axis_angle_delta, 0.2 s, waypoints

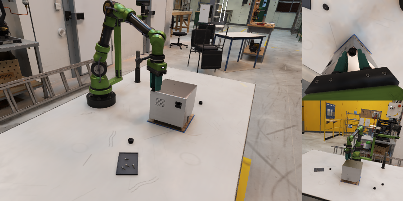R 367 -30 197, 0 0 -100, -86 50 0, 32. Camera 752 -830 563, -40 80 -45, 88 47 5

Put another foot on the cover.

position: 0.1 -0.2 1.5; rotation: 0.24 -0.21 0.95 1.6
